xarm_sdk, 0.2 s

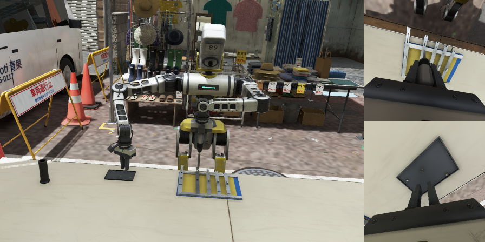R 398 -426 806, -2 0 -100, -48 -88 1, 16. L 363 -41 950, -1 0 -100, 3 100 0, 30. Base. Camera 1835 -142 1608, -94 0 -34, -2 100 5
right.set_servo_cartesian([398.0, -426.1, 805.9, 179.5, 1.1, -28.9])
right.set_gripper_position(126)
left.set_servo_cartesian([363.1, -40.6, 949.9, 179.8, -0.5, 178.2])
left.set_gripper_position(231)
base.move(0.0, 0.0, 0.0)

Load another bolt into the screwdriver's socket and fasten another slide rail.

right.set_servo_cartesian([405.7, -430.6, 799.8, 179.6, 0.8, -29.1])
right.set_gripper_position(72)
left.set_servo_cartesian([363.1, -41.1, 943.6, 179.8, -0.5, 178.2])
left.set_gripper_position(0)
